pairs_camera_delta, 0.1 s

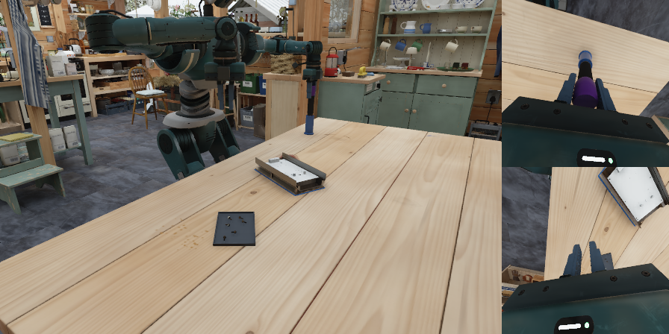R -72 -181 979, 0 93 36, 100 2 -6, 16. L 282 -337 1561, 0 93 36, 56 -30 77, 35. Base. Camera 436, 0 -93 -36

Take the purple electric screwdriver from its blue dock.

R: position x=+0 y=+0 z=+0 | L: position x=+0 y=-11 z=-5 rotation rx=-0.1 ry=+0.0 rz=+0.1 grip=-35
